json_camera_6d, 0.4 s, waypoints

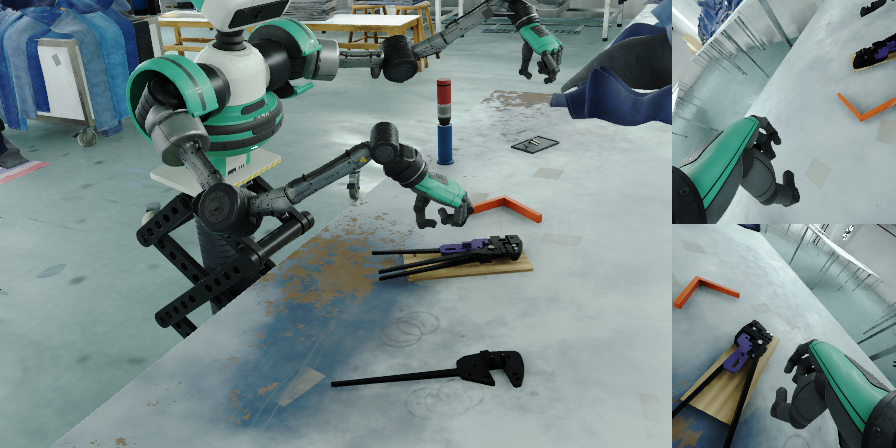R 200 9 1334, 7 84 53, 100 -9 1, 12, tips 17 28 106, 18 66 108, 6 43 74, -10 40 66, -22 39 59. L 487 -340 1726, 8 89 45, -51 -35 78, 27, tips 16 -18 107, 16 -76 107, 6 -44 74, -10 -40 66, -21 -39 60. Base. Camera 720, -9 -90 -43
{"right": {"position": [0.200, 0.009, 1.334], "rotation": [-0.055, -0.530, 0.846, 0.996, -0.092, 0.007], "gripper": 0.012, "thumb": [0.017, 0.028, 0.106], "index": [0.018, 0.066, 0.108], "middle": [0.006, 0.043, 0.074], "ring": [-0.010, 0.040, 0.066], "little": [-0.022, 0.039, 0.059]}, "left": {"position": [0.487, -0.340, 1.726], "rotation": [-0.855, 0.296, -0.426, -0.512, -0.350, 0.785], "gripper": 0.027, "thumb": [0.016, -0.018, 0.107], "index": [0.016, -0.076, 0.107], "middle": [0.006, -0.044, 0.074], "ring": [-0.010, -0.040, 0.066], "little": [-0.021, -0.039, 0.060]}, "base": [0.000, 0.000, 0.000]}

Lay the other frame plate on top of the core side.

{"right": {"position": [0.199, 0.011, 1.333], "rotation": [-0.054, -0.532, 0.845, 0.996, -0.094, 0.005], "gripper": 0.013, "thumb": [0.017, 0.028, 0.106], "index": [0.018, 0.066, 0.108], "middle": [0.006, 0.044, 0.073], "ring": [-0.010, 0.040, 0.065], "little": [-0.022, 0.039, 0.058]}, "left": {"position": [0.485, -0.340, 1.722], "rotation": [-0.855, 0.298, -0.424, -0.511, -0.351, 0.784], "gripper": 0.027, "thumb": [0.016, -0.018, 0.107], "index": [0.016, -0.076, 0.107], "middle": [0.006, -0.044, 0.073], "ring": [-0.010, -0.040, 0.066], "little": [-0.021, -0.039, 0.060]}, "base": [0.001, -0.059, 0.000]}
